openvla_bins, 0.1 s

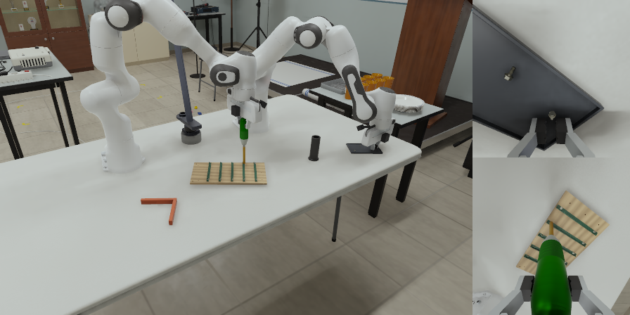R 31 -140 1418, -1 88 47, 55 40 -73, 36. L 665 -53 1660, 0 87 49, 79 -30 54, 10. Camera 786, 0 -87 -49

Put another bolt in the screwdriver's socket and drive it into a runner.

128 128 128 128 128 128 1 128 128 128 128 128 128 23
